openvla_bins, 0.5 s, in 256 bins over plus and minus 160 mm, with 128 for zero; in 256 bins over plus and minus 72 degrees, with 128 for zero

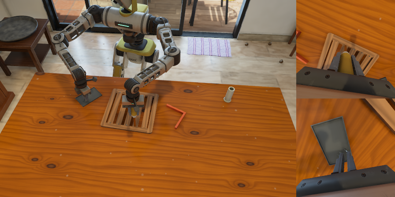R -394 -2 1477, 0 64 77, 65 58 -49, 10. L -77 79 1275, 0 67 74, -100 2 -2, 31. Base. Camera 1171, 0 -64 -77

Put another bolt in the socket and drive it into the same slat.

128 128 128 128 128 128 23 128 127 125 128 128 128 49 128 128 128
